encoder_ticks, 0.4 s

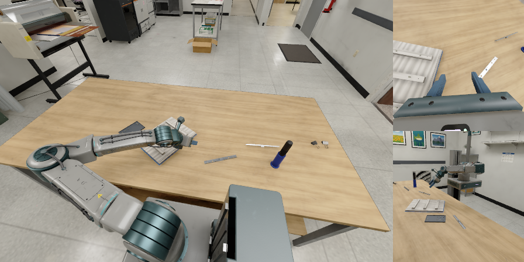R joints 12 85 -85 139 115 48 124, 66 -444 142, -34 -56 -75, -93 32 18, 62. Torso joints 531. Base. Head -80 47. Camera -62 72 782, 12 -67 -73, -98 -17 0
2180,3012,1077,3628,3362,2597,3459,62,531,0,0,2048,1138,2580

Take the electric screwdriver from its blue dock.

2411,2945,1014,3570,3243,2749,3247,62,532,0,0,2048,1139,2580
